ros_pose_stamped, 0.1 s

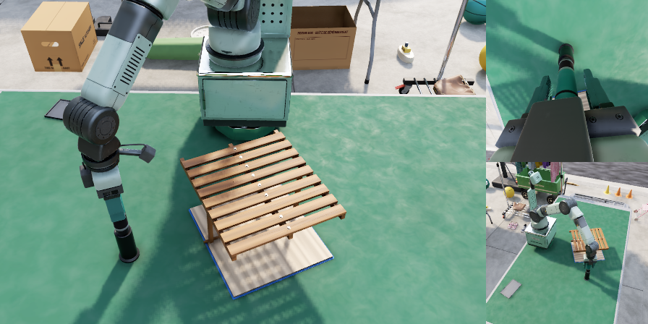R 515 -265 177, 0 0 -100, -93 -36 0, 56. Camera 1165 22 910, -73 -2 -68, -2 100 0
pose: {position: {x: 0.5152, y: -0.2649, z: 0.1768}, orientation: {x: 0.826, y: -0.564, z: 0.001, w: 0.000}}
gripper: {position: 0.0560}

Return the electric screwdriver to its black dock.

pose: {position: {x: 0.5158, y: -0.2649, z: 0.1830}, orientation: {x: 0.826, y: -0.563, z: 0.002, w: 0.000}}
